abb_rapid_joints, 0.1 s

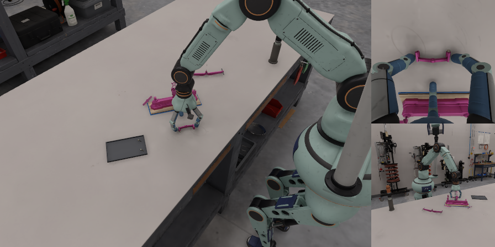R joints -18 43 98 -5 31 0, 468 164 15, 0 0 -100, 93 38 0, 83, tips 0 -50 147, 43 25 147, -43 24 146. Torso joints 253. Base. Camera -13 787 836, 42 -55 -73, -80 -60 -1
MoveAbsJ [-18.0,42.5,97.9,-5.0,31.0,-0.2], vmax, fine, tool0;
g_MoveTo 82.9;
Set_thumb [0.0,-49.8,146.8];
Set_index [42.8,24.7,146.8];
Set_middle [-42.7,24.3,146.5];
Set_torso [253.1];
Set_base [0.0,0.0,0.0];

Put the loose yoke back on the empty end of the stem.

MoveAbsJ [-18.0,42.7,97.8,-5.1,31.1,-0.1], vmax, fine, tool0;
g_MoveTo 84.2;
Set_thumb [0.0,-49.4,146.8];
Set_index [43.2,25.3,146.9];
Set_middle [-43.7,25.3,147.4];
